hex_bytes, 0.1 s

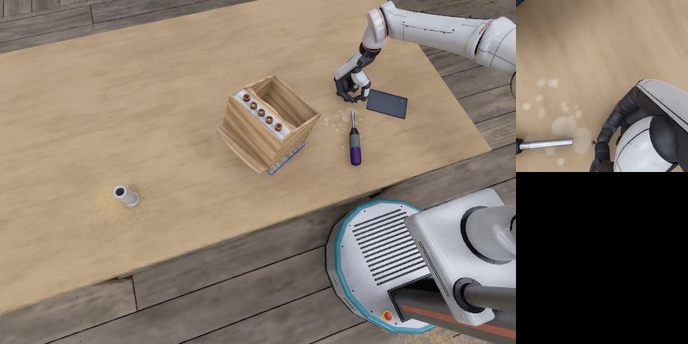R 391 819 592, 45 77 -46, -61 64 47, 0, tips 25 58 154, 27 74 156, 9 62 96, -14 59 85, -31 57 77. Base. Camera 838, 2 94 35, 100 -3 0

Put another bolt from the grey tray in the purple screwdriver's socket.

82B8198057CF77A6A5FFF800800800800800800800800800800800800800800800800800800
